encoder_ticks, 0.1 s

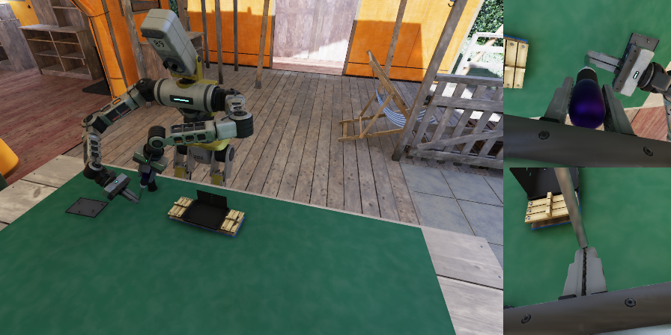R joints 59 40 -80 81 -58 50 -76, 474 -59 82, -3 81 -59, 100 3 0, 2. L joints 97 31 -96 93 -72 64 64, 472 25 229, 1 -44 -90, 9 -89 44, 35. Torso joints 407. Base. Camera 1111 638 852, -78 -23 -59, -30 95 2
2717,2501,1142,2968,1384,2621,1179,2,3149,2403,953,3106,1232,2775,2772,35,407,0,0,2048

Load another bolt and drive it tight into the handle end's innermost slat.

2716,2502,1144,2968,1387,2621,1177,0,3150,2399,952,3104,1230,2775,2775,0,408,0,0,2048
